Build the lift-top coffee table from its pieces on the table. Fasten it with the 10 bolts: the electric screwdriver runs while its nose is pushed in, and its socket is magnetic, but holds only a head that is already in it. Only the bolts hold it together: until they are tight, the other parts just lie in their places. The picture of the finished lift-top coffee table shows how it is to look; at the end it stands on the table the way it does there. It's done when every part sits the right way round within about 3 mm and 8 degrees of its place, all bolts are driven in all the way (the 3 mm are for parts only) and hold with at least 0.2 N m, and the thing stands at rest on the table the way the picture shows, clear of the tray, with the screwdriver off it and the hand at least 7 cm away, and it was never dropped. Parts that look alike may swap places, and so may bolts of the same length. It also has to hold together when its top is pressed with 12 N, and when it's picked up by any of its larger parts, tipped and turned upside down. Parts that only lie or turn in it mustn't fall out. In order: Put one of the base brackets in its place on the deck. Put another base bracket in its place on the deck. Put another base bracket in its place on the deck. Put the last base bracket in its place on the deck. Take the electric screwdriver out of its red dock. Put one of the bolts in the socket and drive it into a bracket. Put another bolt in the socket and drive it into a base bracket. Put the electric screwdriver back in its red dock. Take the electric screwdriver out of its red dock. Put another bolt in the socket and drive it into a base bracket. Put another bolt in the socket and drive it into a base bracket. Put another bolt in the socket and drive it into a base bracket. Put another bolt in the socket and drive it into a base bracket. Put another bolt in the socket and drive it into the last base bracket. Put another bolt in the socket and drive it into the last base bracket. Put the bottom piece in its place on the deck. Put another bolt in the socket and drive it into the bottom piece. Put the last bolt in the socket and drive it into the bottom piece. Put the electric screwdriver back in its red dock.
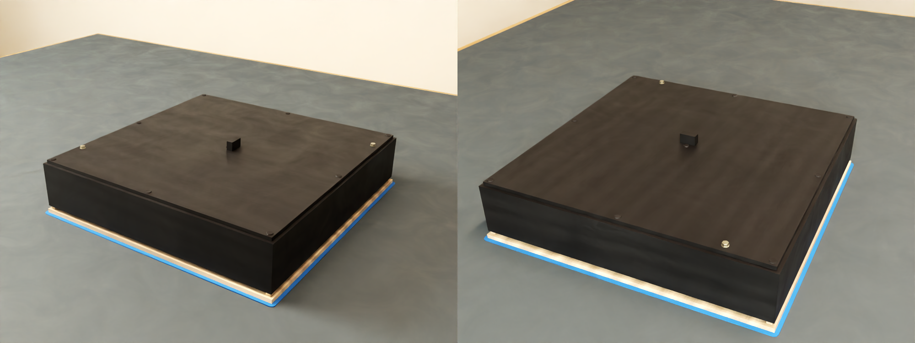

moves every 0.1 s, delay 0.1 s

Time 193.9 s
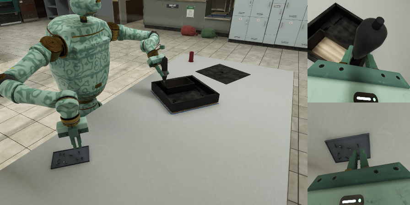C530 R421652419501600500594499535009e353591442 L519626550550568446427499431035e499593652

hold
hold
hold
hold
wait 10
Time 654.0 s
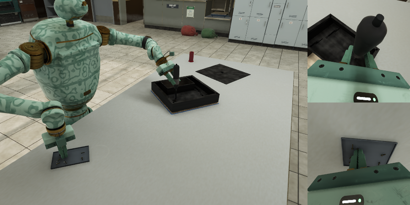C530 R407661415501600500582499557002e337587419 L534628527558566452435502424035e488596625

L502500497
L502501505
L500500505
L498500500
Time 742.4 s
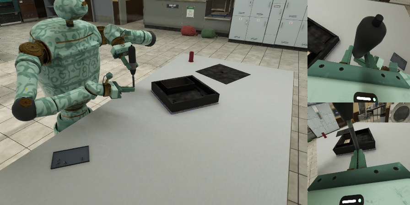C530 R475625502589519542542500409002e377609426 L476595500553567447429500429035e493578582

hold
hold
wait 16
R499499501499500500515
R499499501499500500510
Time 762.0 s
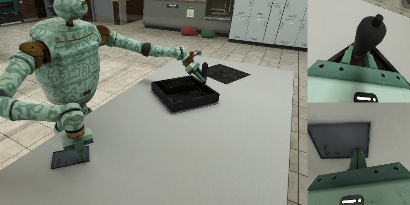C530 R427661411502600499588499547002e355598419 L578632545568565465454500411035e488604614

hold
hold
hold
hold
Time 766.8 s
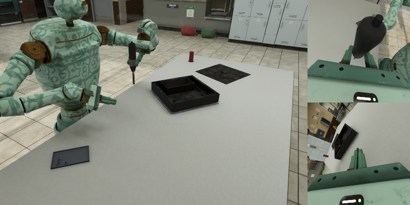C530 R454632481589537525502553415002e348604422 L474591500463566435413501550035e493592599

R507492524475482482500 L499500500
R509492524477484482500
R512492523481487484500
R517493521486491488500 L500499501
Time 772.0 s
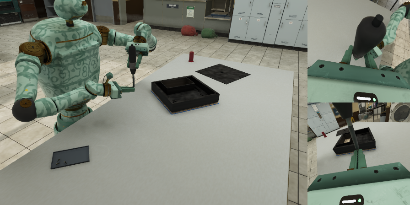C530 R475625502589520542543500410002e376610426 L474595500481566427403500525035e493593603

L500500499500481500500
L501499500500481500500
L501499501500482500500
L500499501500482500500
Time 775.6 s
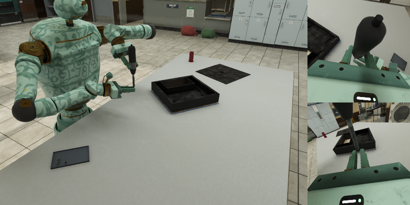C530 R475625502589519542543500410012e376610426 L476595500553566447429500429035e492568585

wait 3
R498499500
R495500499
R490500496
R484500493
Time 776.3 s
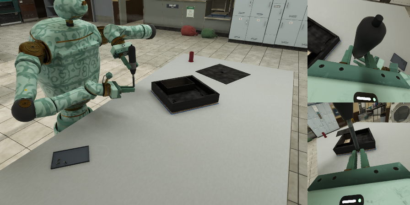C530 R474625502589519542543500410012e375610426 L476595500553566447429500429035e492568585

R477501489501501501500 L502499502500499500500
R472502485502502502503 L507500505
R472503483506504505500 L516501510500498500500
R475503482511507508495 L525502515500497500500
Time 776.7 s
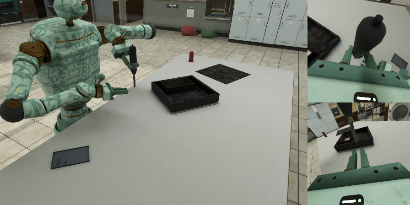C530 R464626497589520541541502409015e364608423 L478595501553567448430500429035e493569586

R481503480517511511500 L534504520500496500500
R486504478521515513500 L541504524500495500500
R491505477524517514500 L544505526500495500500
R493505475525518513500 L544505526500495500500
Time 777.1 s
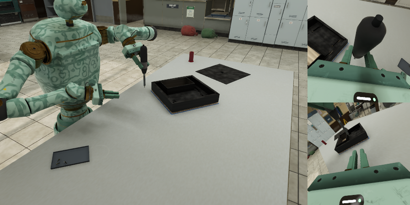C530 R456627488591526532524530408010e351607422 L492597509556567451434500425035e494574599

R494505473526519512500 L544505526500495500500
R495505472526521512500 L544504526500495500500
R496505472526521511500 L544504526500495500500
R496505472527521509500 L544504525500495499500
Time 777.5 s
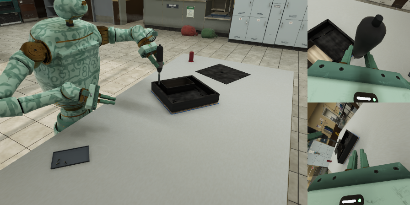C530 R453629476592535517489566425010e344606423 L512600520559568455439500420035e493580614

R495505472527522508500 L544505526500495499500
R493504473526523507500 L544504527499494499500
R491504474527523507500 L544504527499494500500
R490505474527524506500 L545504527500495500500
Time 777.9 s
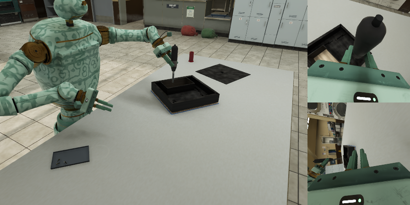C530 R451632463590543503461586466010e340605423 L533603532562567460446500416035e490583624

R489505475526524505500 L544504526500495499500
R487505476527524505500 L545504526499495499500
R486505477526525504500e493489498 L544503526499495499500
R485505478525526504500 L544503526499495499500
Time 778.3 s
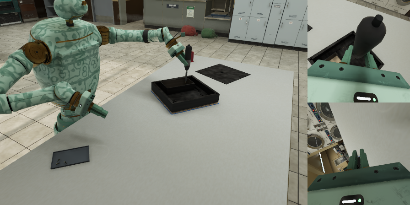C530 R447634454586551492451586513010e335602423 L551605542565567464452500412035e489585628

R484505479525526503500 L541505524500495499500
R483505480524526503500 L535507521500496499500
R481505481523526503500 L526511515499497499500
R480505483523526502500 L517516509499497499500
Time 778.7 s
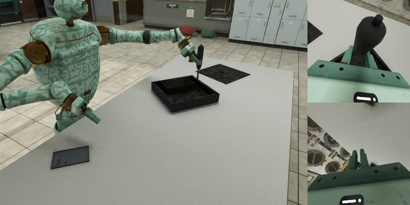C530 R440636442576562480464565567010e332597423 L572609555568567469459500409035e489587627

R479505485522527502500 L509522505
R479505486520528502500 L502525501
R479505487519528503500 L499523500
R478505487518528503500 L498518500
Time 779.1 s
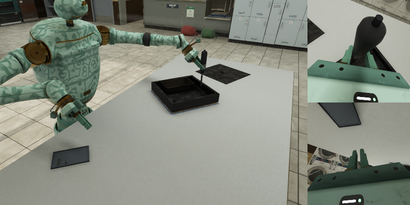C530 R431639435564572474497537593010e329591423 L577619558569566471461500408035e489591626

R478504487516528502500 L498512499
R478504486515529502500 L498506499
R480504485514529502500 L499501500
R482504484512529502500
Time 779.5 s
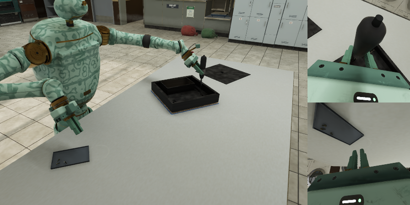C530 R421641429549582469538512592010e327586423 L577625557569566471461500408035e488593626

R483505482510529503500
R484505481508528502500 L499498500
R484504480506529502500
R484504479505529502500
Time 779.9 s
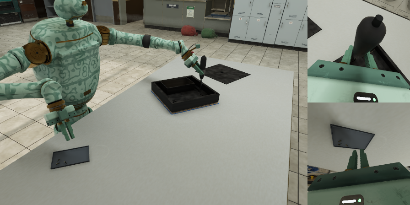C530 R414643421532588465574500568010e327586423 L577625558569566471461500408035e488593626

R484506480503528501500
R483509480501529501500
R485510482499527501500
R488511484498523500500
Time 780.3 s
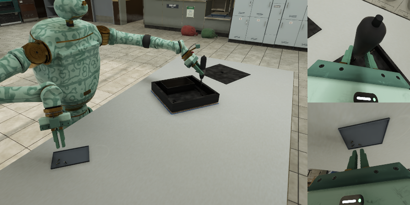C530 R407647412513591460596499529010e329588422 L577625557569566471461500408035e488593626

R490509488498517500500
R493506492498511500500
R496503496498506499500
hold
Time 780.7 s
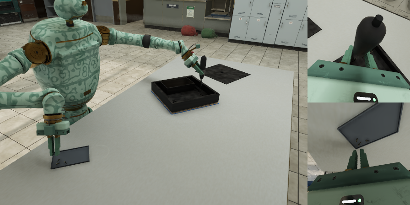C530 R403651406501590456600499502010e331592422 L577625557569566471461500408035e488593626

R499500500
hold
hold
hold
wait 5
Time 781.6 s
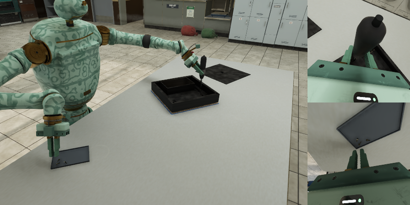C530 R402651406501589455600499500010e330592422 L577625557569566471461500408035e488593626

hold
hold
hold
hold
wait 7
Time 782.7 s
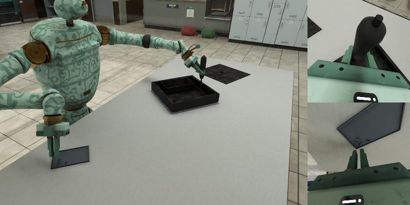C530 R402651406501589455600499500010e330592422 L577625557569566471461500408035e488593626

hold
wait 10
R500501501 L499500500
R500505501 L500502500
R499510502 L501503500
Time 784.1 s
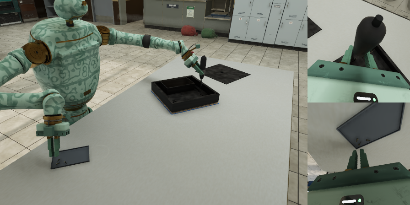C530 R402651406501589455600499500010e331592422 L577626557569566471461500408035e488593626

R499513502501500501500 L500503500
R500513502 L499502500
R500512501500499500500 L500500500
R499509501 L500499500
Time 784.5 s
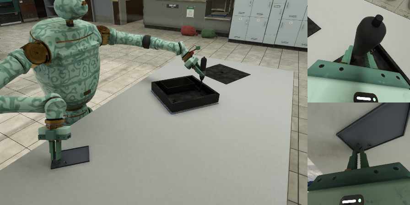C530 R402657407500590456600500500010e332596423 L578628557569566471461500408035e488594625

R499505501 L498498501
hold
R499500500500500500497 L499499500
L500499499
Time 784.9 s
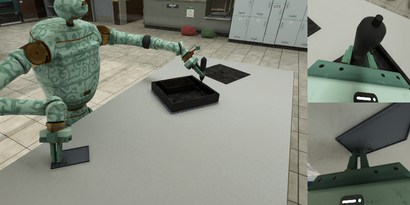C530 R402660407501590456600500501010e332597423 L578628558569566471461500408035e488594626

L501498500
L500498501
L497498501
R500499501
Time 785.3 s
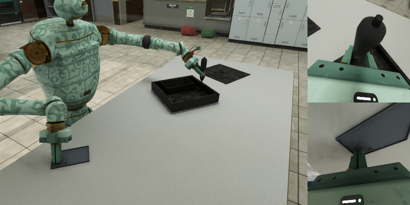C530 R402660407501590456600500501004e332597423 L578628557569566471461500408035e488594625

R500499503 L500498499
R499499505505500500500 L501499500
R499500505512500500500 L500498502
R499501504517500500500 L498498502
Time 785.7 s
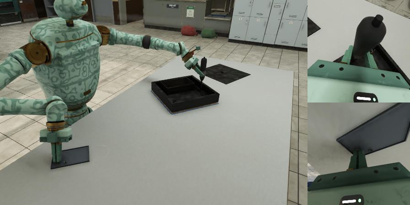C530 R402660408501591459600500501004e332596423 L578628557569566471461500408035e488594625

R500501504520501500500 L497498499
R500501504521501500500 L499499498
R500501504521500499500 L502499499
R500500503515500499500 L501499501
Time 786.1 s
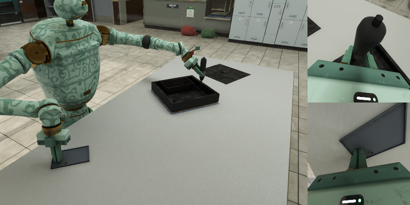C530 R402660410500599486600500500004e331594423 L578628557569566471461500408035e488594625

R499500500 L497498502
R499501499
R499502500 L499499500
R499502500 L500499499
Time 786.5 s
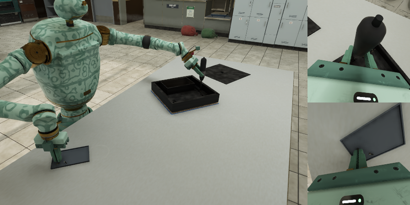C530 R402661410501600499600499500004e332594422 L578628558569566470461499408035e488595626

R499501500500500500495
hold
hold
L500499500
